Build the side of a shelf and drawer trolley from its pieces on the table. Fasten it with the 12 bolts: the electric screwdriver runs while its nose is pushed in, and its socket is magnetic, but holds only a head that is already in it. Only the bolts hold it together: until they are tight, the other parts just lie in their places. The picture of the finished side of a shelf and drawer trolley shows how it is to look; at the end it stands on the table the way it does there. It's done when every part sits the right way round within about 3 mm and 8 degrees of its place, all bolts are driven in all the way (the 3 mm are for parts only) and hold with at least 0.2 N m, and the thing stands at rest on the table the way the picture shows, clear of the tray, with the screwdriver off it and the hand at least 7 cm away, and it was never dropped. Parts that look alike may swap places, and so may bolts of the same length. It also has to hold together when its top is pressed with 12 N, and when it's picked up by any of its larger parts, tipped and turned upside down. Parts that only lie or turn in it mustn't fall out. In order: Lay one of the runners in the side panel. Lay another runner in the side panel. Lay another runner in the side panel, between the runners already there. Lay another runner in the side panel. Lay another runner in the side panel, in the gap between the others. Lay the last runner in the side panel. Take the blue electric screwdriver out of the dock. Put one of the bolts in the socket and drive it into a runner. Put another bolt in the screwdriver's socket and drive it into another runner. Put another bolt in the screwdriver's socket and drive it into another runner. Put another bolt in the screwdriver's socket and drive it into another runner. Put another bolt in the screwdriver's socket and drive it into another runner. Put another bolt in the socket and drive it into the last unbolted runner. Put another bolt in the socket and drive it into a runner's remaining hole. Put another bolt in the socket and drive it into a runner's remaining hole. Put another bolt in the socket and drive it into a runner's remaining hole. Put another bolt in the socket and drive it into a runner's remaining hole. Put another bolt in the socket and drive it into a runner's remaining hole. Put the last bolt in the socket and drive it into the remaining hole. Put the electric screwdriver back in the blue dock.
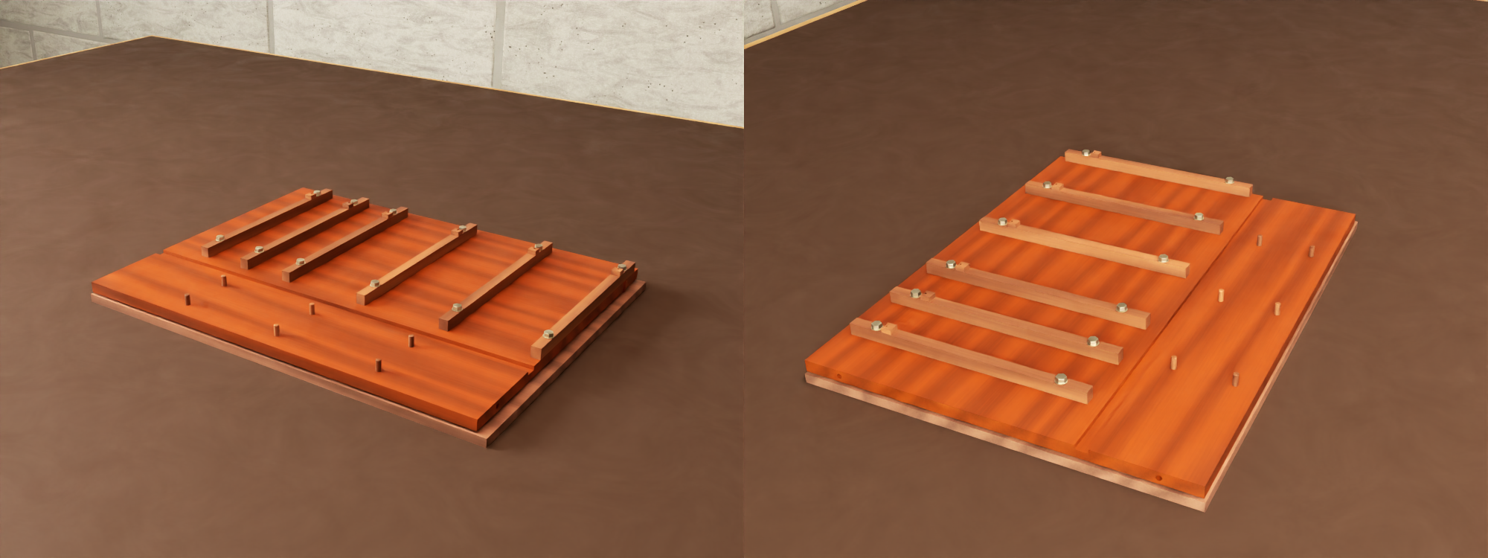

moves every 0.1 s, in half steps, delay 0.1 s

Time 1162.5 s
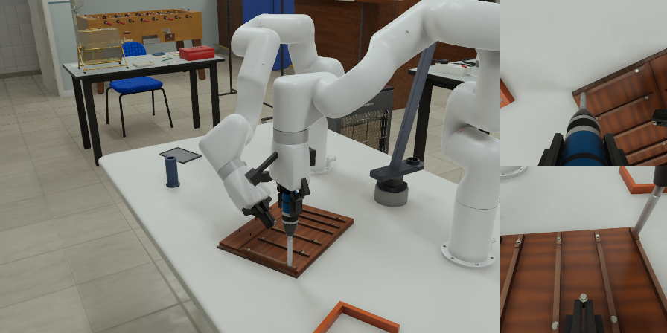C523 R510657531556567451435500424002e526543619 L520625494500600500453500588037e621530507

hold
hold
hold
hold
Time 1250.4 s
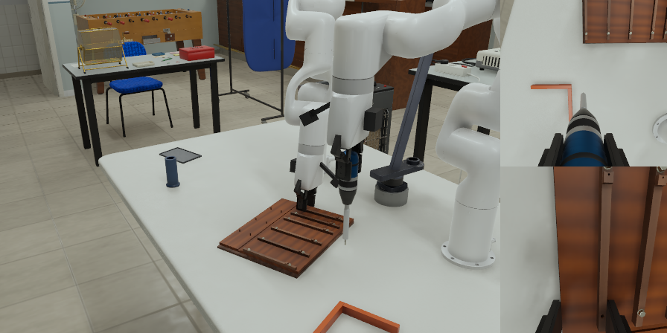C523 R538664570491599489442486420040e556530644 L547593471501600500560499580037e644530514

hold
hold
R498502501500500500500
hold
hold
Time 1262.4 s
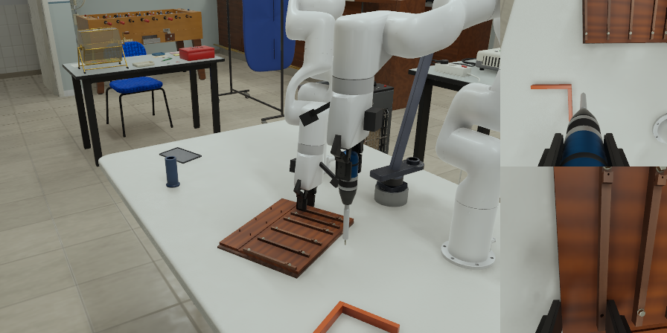C523 R538664570492599489442487420040e556530645 L547593471501600500560499580037e644530514

hold
hold
R500500500500500500504
hold
hold
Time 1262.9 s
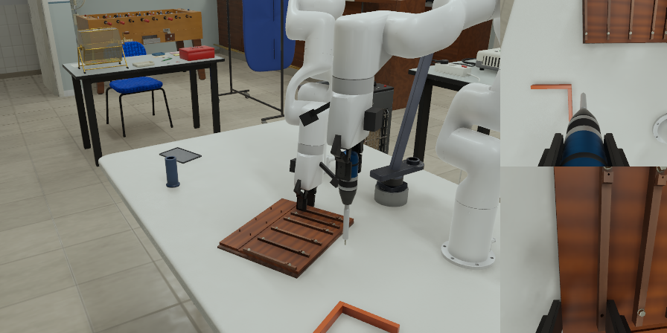C523 R538664570492599490442487420040e556530645 L547593471501600500560499580037e644530514

hold
hold
hold
hold
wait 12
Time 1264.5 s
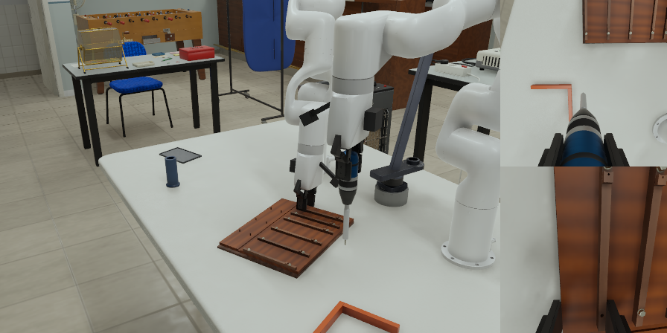C523 R538664570492599490442487420040e556530645 L547593471501600500560499580037e644530514

hold
hold
hold
hold
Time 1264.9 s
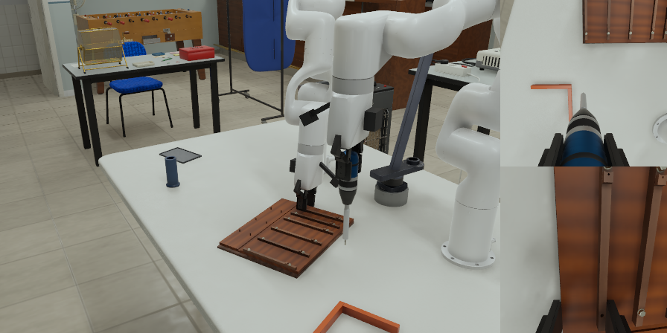C523 R538664570492599490442487420040e556530645 L547593471501600500560499580037e644530514

hold
hold
hold
hold
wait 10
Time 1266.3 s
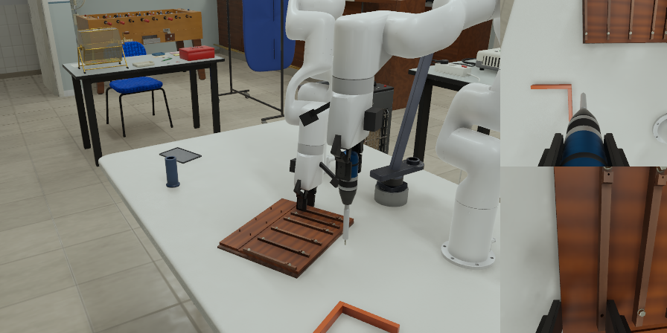C523 R538664570492599490442487420040e556530645 L547593471501600500560499580037e644530514

hold
hold
hold
hold
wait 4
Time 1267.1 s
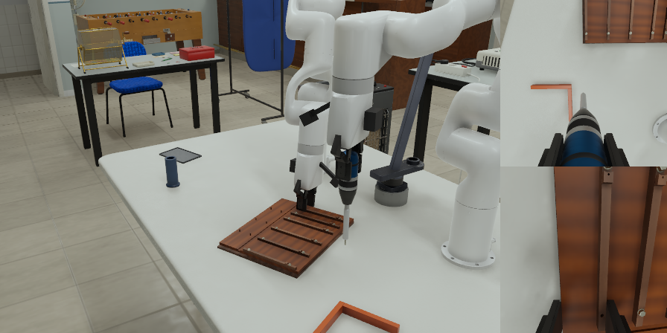C523 R538664570492599490442487420040e556530645 L547593471501600500560499580037e644530514

hold
hold
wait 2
R500500500498500501514
R500500500498500501507
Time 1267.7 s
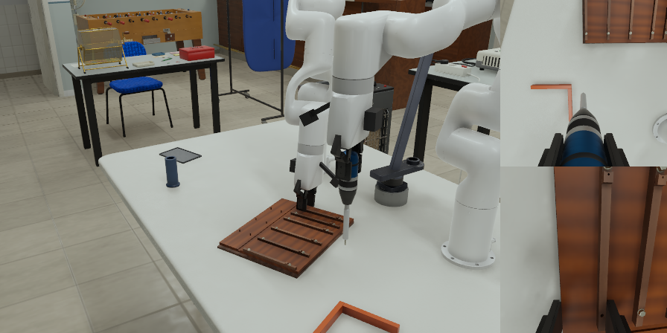C523 R538664570492599490442487420040e556530645 L547593471501600500560499580037e644530514

hold
R500500500500500500500
hold
hold
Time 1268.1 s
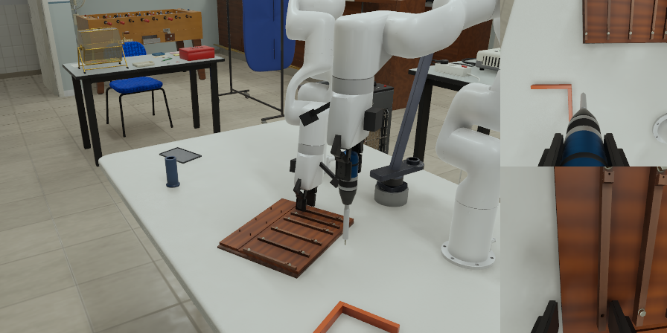C523 R538664570492599489442486420047e557530645 L547593471501600500560499580037e644530514

hold
hold
hold
hold
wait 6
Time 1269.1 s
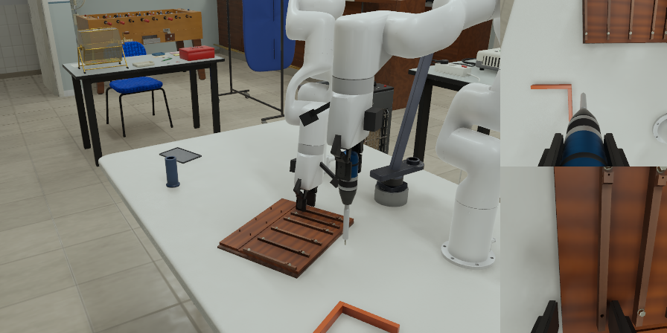C523 R538664570492599489442486420047e557530645 L547593471501600500560499580037e644530514

hold
hold
hold
hold
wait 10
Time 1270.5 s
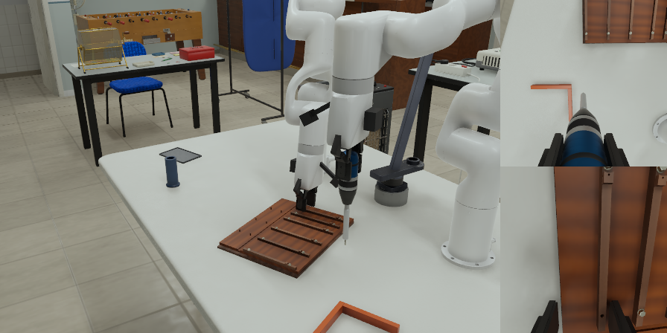C523 R538664570492599489442486420047e557530645 L547593471501600500560499580037e644530514

hold
hold
hold
hold
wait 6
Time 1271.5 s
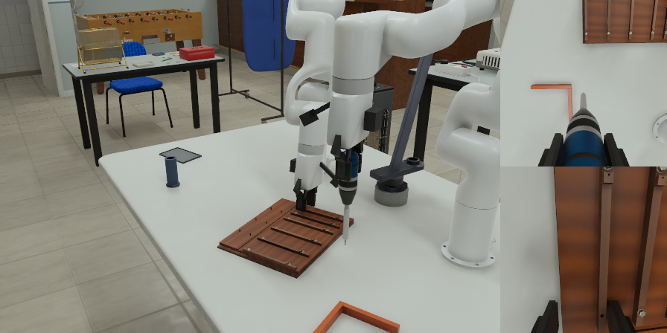C523 R538664570492599489442486420047e557530645 L547593471501600500560499580037e644530514

hold
hold
hold
hold
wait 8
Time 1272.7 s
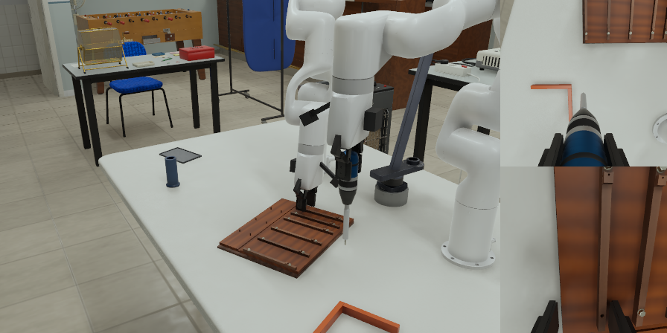C523 R538664570492599489442486420047e557530645 L547593471501600500560499580037e644530514

hold
hold
hold
hold
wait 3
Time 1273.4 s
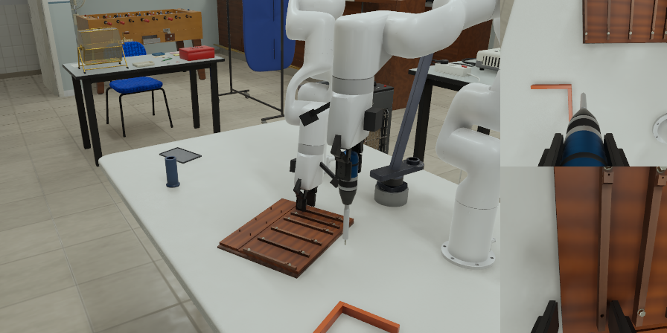C523 R538664570492599489442486420047e557530645 L547593471501600500560499580037e644530514

hold
hold
hold
hold
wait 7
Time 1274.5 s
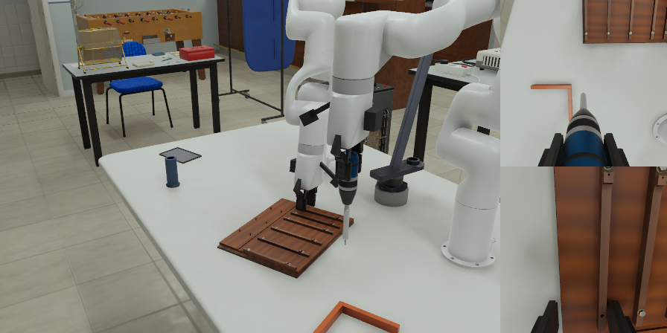C523 R538664570492599489442486420047e557530645 L547593471501600500560499580037e644530514

hold
hold
hold
hold
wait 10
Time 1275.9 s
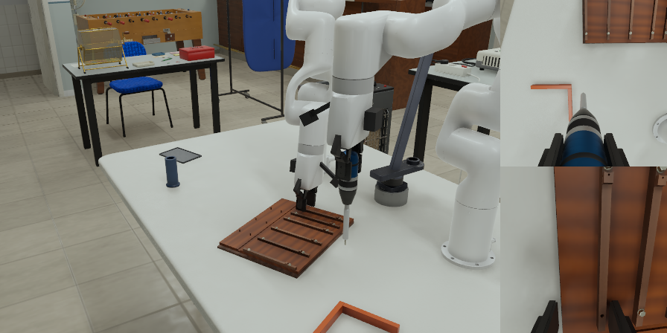C523 R538664570492599489442486420047e557530645 L547593471501600500560499580037e644530514

hold
hold
hold
hold
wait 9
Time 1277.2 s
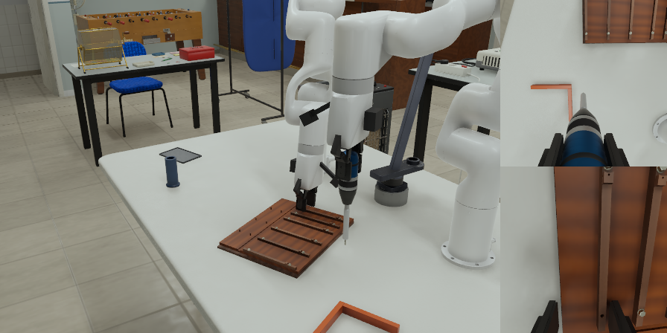C523 R538664570492599489442486420047e557530645 L547593471501600500560499580037e644530514

hold
hold
hold
hold
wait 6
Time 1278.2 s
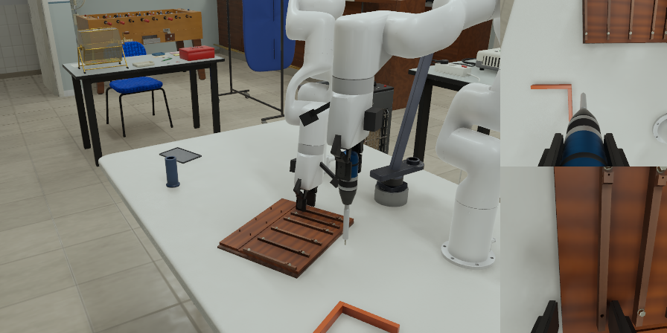C523 R538664570492599489442486420047e557530645 L547593471501600500560499580037e644530514

hold
hold
hold
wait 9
R498496501
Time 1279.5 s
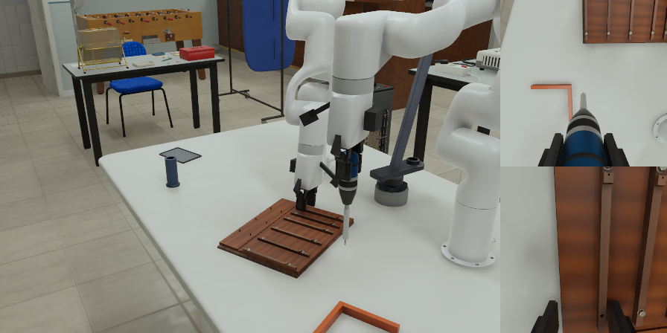C523 R538664570492599489442486420047e557530645 L547593471501600500560499580037e644530514

R498480501
R498464501
R496456501
R484456506 L498498501500498500500
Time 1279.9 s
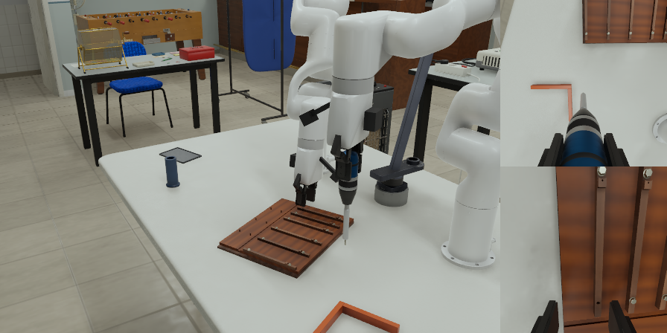C523 R537659570492599489442486420047e560530649 L547594471501600500560499580037e644530514

R459462517 L499502511500484500500
R433472530 L497504524500468500500
R420480536 L495504537500452500500
R415480537 L494504545500440500500
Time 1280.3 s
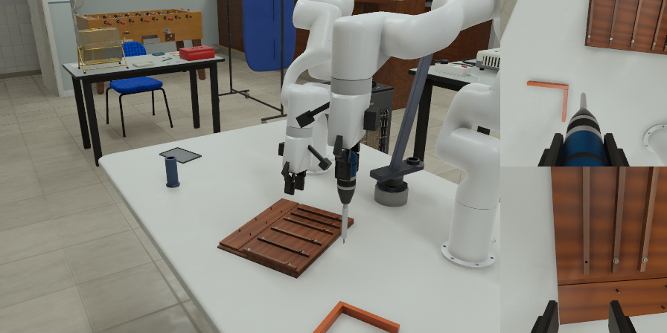C523 R525651576492599489442486420047e566531659 L546595475501600501541499591037e645531515

R421480535 L494506548500436500500
R420478533 L494504551500434500500
R417478536 L494506556500436500500
R417480539 L493506562500440500500
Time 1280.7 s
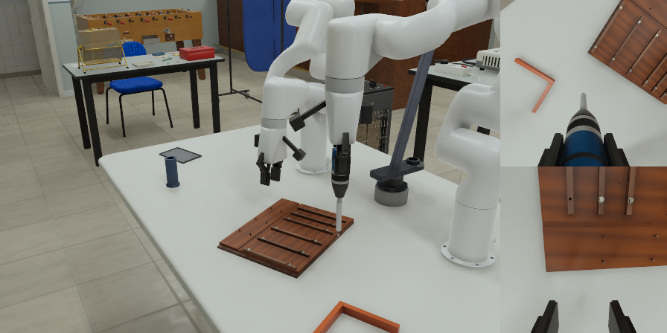C523 R508646583492599489442486420047e566531661 L545596486501600501494499600037e646531519

R415480540 L493512568500444500500
R417482539 L493516573500452500500
R421484538 L494514580500464500500
R427484532 L492512590500474500500
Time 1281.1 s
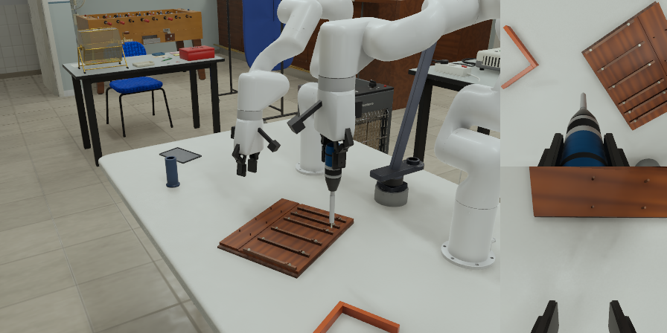C523 R490642592492599489442486420047e563530659 L543599502500600501460500591037e648532522

R447488525 L491514593500484500500
R465494518 L490516594500492500500
R485498508 L488516596
R495500504 L485516601
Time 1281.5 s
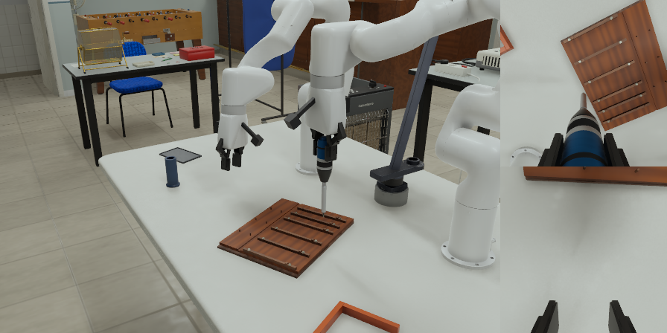C523 R482641596492599489442486420047e561530658 L542603520501600500452500588037e648532523

L482514601
L483512598
L487512600
L491510599
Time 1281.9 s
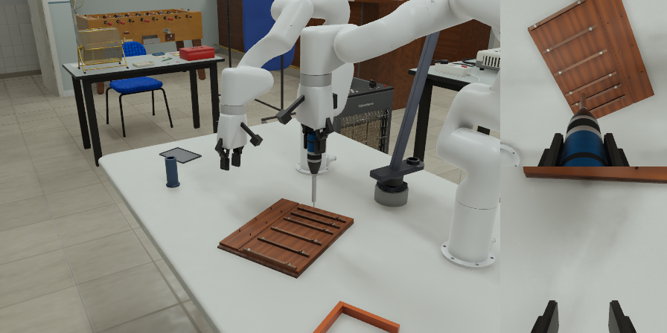C523 R482641596492599489442486420047e560530658 L538606541501600500453500588037e643531521

L492512600
L493514594
L494528578
L496542556
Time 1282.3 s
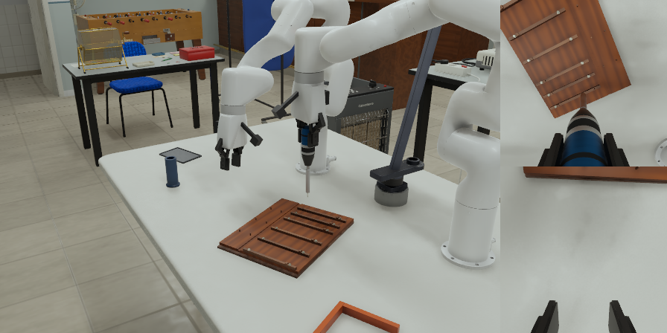C523 R482641596492599489442486420047e561530658 L537609561501600500453500588037e635530519

L498544528
L501532507
L500516500
L502506499
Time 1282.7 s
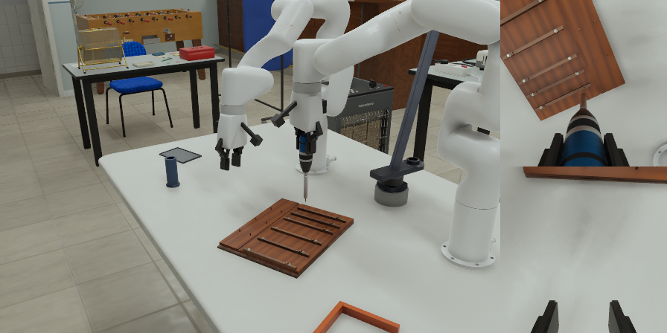C523 R482641596492599489442486420047e561530658 L537618567501600500453500588037e628530517

hold
hold
hold
hold
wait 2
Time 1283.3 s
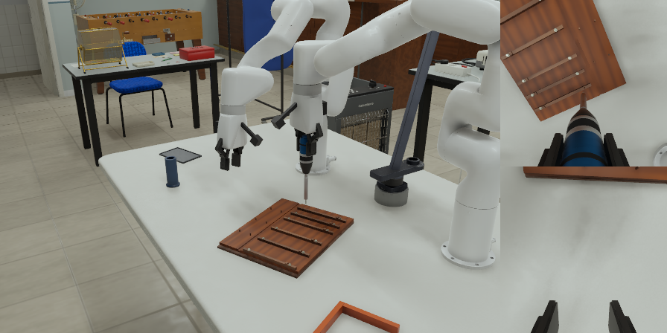C523 R482641596492599489442486420047e561530658 L537618567501600500453500588037e628530517

hold
hold
hold
hold
